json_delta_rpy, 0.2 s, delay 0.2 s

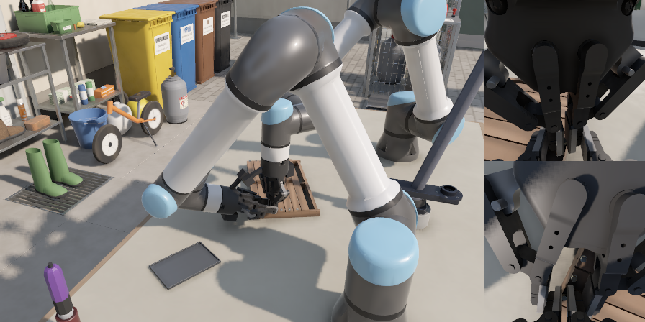R 362 133 812, 2 1 -100, 76 -65 0, 5. L 375 144 807, -74 -59 -34, -62 78 0, 33. Camera 72 1046 1454, 34 -82 -47, -93 -38 -2

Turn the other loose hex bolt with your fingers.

{"right": {"grip": 0.00}, "left": {"grip": 0.01}}
